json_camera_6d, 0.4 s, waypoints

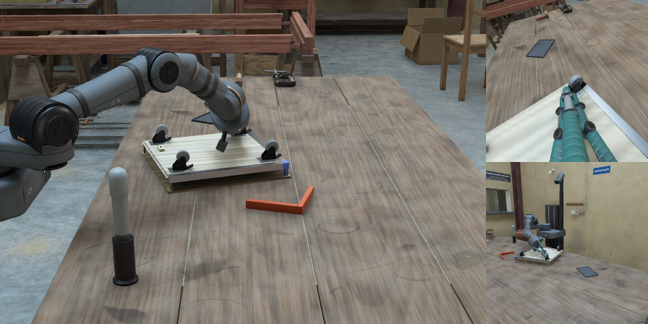R -25 -96 2051, 5 18 98, 88 -47 4, 9. Base. Camera 649, -1 -94 -33
{"arm": {"position": [-0.025, -0.096, 2.051], "rotation": [-0.470, -0.863, 0.184, 0.881, -0.470, 0.045], "gripper": 0.009}, "base": [0.000, 0.000, 0.000]}

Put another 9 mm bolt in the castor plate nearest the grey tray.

{"arm": {"position": [-0.025, -0.092, 2.053], "rotation": [-0.469, -0.864, 0.184, 0.882, -0.470, 0.044], "gripper": 0.008}, "base": [0.000, 0.000, 0.000]}
